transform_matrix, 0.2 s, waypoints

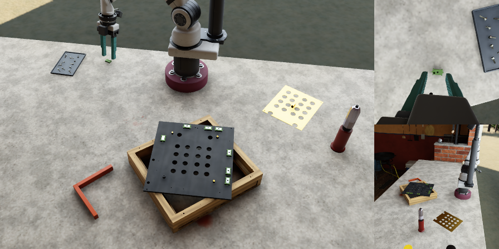R -67 -338 33, 20 -7 -98, -36 -93 -1, 38. Camera 1135 170 966, -67 -10 -73, -15 99 0
matrix: 0.912 -0.357 0.202 -0.067 -0.351 -0.934 -0.068 -0.338 0.213 -0.009 -0.977 0.033; gripper: 0.038

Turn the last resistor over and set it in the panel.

matrix: 0.913 -0.356 0.200 -0.070 -0.350 -0.934 -0.066 -0.339 0.210 -0.010 -0.978 0.025
